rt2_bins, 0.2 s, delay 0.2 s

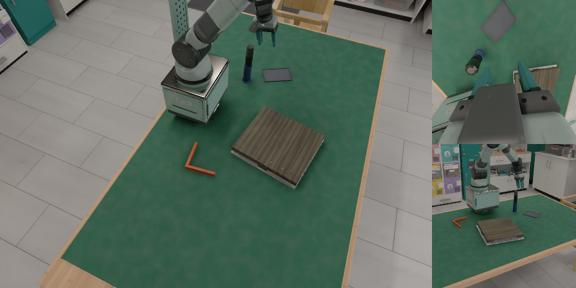R 221 269 269, 21 11 -97, 98 -7 20, 58. Camera 463 -848 1108, -23 51 -83, 91 41 0

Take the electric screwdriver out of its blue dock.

0 109 127 127 120 140 137 97
